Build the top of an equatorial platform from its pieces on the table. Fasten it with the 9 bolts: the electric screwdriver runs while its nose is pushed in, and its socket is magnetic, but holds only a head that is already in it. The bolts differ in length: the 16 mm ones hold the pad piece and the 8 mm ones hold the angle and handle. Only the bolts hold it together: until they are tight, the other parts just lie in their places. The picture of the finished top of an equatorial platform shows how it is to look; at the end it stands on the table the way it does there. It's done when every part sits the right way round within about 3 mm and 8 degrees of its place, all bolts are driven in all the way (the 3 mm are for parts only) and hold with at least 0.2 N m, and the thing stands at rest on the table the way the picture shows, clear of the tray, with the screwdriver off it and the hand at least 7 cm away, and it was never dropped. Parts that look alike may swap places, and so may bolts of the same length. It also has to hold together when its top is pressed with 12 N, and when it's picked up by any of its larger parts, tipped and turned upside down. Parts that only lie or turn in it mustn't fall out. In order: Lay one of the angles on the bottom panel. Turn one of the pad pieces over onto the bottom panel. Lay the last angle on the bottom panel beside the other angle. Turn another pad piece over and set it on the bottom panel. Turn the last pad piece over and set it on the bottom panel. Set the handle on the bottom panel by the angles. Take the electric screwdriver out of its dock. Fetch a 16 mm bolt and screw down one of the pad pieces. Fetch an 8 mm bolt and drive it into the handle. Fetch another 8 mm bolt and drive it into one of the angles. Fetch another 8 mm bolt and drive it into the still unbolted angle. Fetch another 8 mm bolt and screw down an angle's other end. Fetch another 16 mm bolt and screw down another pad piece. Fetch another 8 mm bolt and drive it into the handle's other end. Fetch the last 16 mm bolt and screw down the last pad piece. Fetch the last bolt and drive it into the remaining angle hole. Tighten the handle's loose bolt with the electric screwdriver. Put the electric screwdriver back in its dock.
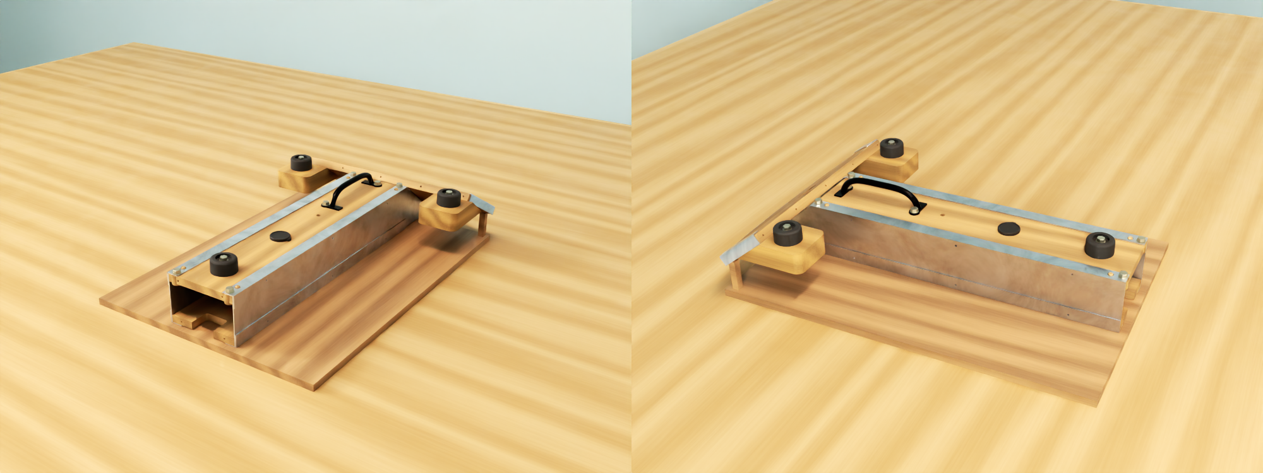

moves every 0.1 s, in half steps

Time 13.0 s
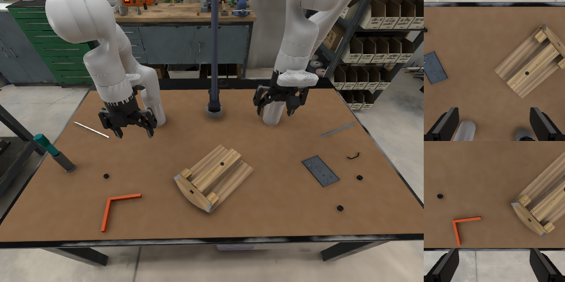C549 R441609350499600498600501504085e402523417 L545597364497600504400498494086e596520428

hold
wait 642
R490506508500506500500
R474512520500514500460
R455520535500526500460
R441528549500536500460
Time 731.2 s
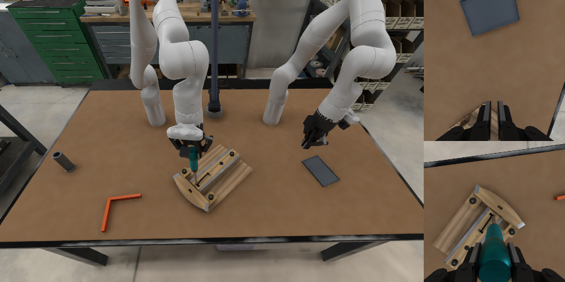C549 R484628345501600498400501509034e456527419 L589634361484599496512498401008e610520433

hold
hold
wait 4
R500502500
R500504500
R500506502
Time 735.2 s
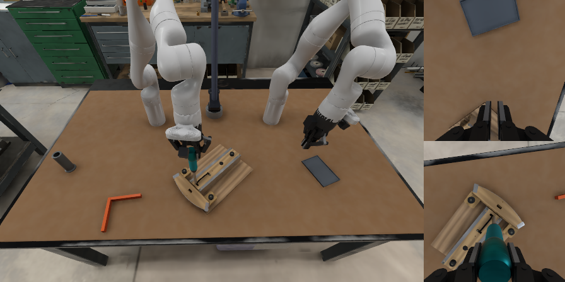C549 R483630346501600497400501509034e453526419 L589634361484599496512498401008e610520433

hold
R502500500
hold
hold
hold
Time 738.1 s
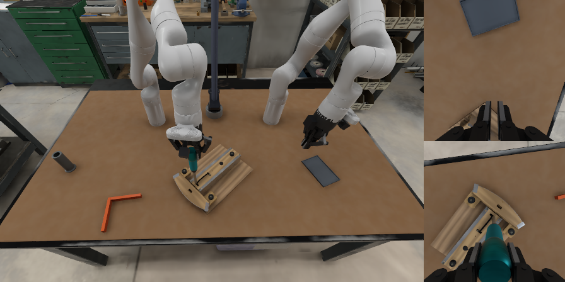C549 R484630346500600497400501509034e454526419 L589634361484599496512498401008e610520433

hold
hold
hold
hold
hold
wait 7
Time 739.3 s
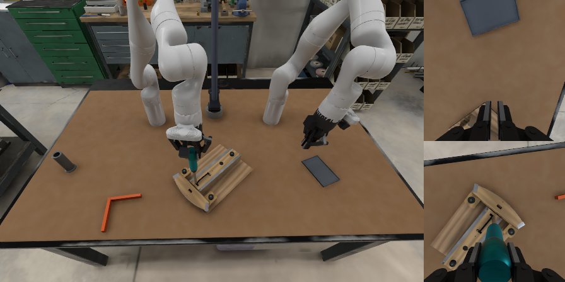C549 R484630346500600497400501509034e454526419 L589634361484599496512498401008e610520433

hold
hold
hold
hold
hold
hold
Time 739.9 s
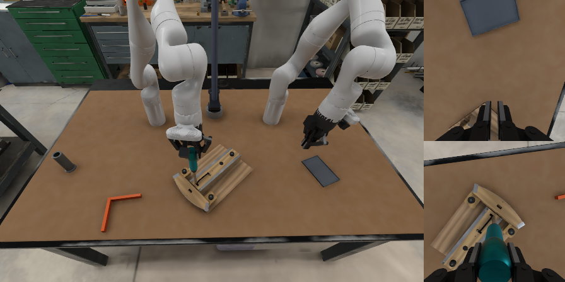C549 R484630346500600497400501509034e454526419 L589634361484599496512498401008e610520433

hold
hold
hold
hold
hold
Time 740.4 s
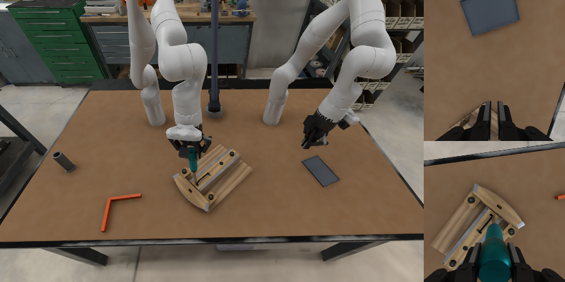C549 R484630346500600497400501509034e454526419 L589634361484599496512498401008e610520433

hold
hold
R500506500500500500500
R500514500
R500520500
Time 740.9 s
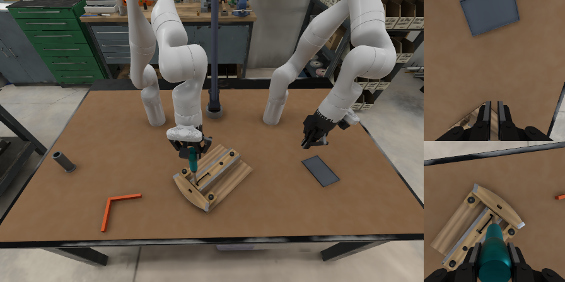C549 R484631346500600497400501509034e454526419 L589634361484599496512498401008e610520433

R500522502
hold
R500520502
hold
hold
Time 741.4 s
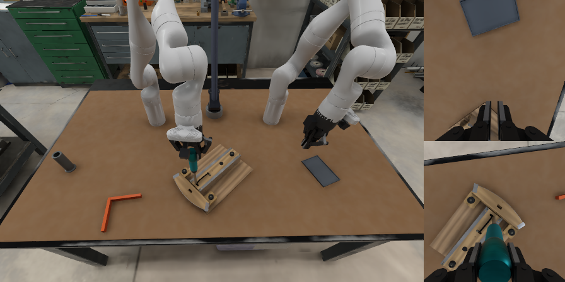C549 R484631346500600497400501509034e454526419 L589634361484599496512498401008e610520433

hold
R500520502
hold
R500522502
hold
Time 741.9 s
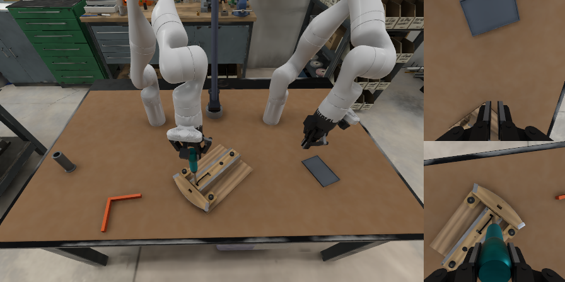C549 R484631346500600497400500509034e454526419 L589634361484599496512498401008e610520433

hold
hold
hold
hold
hold
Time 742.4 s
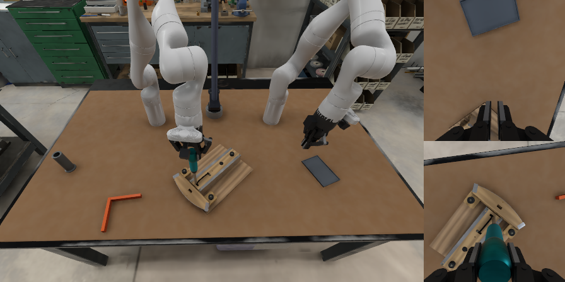C549 R484631346500600497400500509034e454526419 L589634361484599496512498401008e610520433

hold
hold
hold
hold
hold
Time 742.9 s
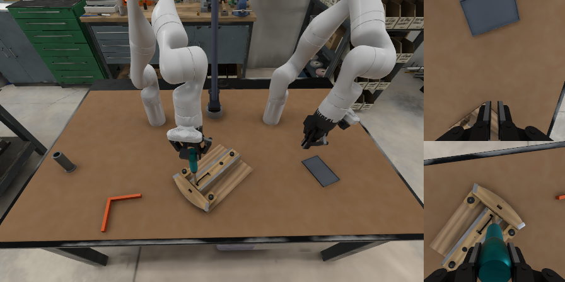C549 R484632346500600497400501509034e454526419 L589634361484599496512498401008e610520433

hold
hold
hold
hold
hold
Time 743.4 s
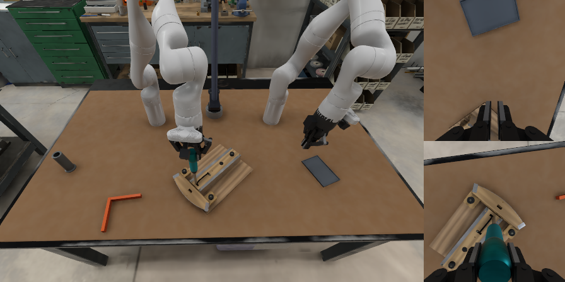C549 R484632346500600497400500509034e454526419 L589634361484599496512498401008e610520433

hold
hold
hold
hold
hold
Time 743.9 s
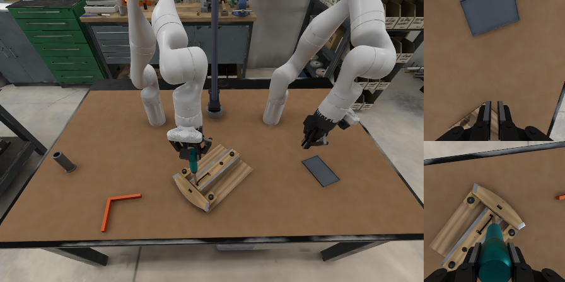C549 R484632346500600497400501509034e454526419 L589634361484599496512498401008e610520433

R500518502500500500500
hold
hold
hold
hold
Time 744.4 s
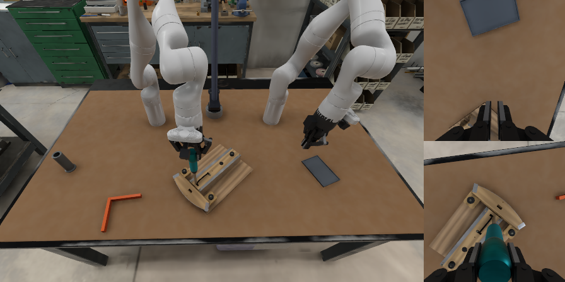C549 R484632347500600497400500508034e454526419 L589634361484599496512498401008e610520433

hold
hold
hold
hold
hold
